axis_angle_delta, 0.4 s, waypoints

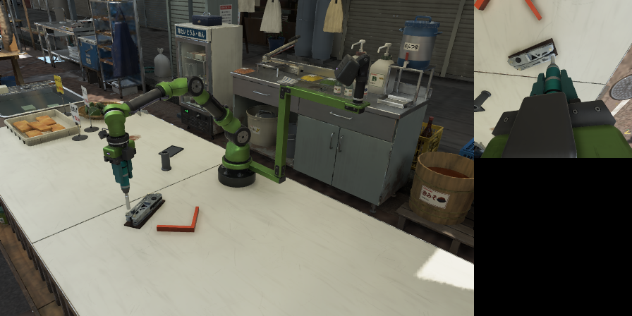R 513 -19 197, 0 0 -100, 95 31 0, 31. Camera 954 982 785, -62 -64 -45, -72 69 1

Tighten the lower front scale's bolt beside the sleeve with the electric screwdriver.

position: 1.3 -1.2 -1.0; rotation: 0.41 0.91 0.01 4.4; gripper: 0.0
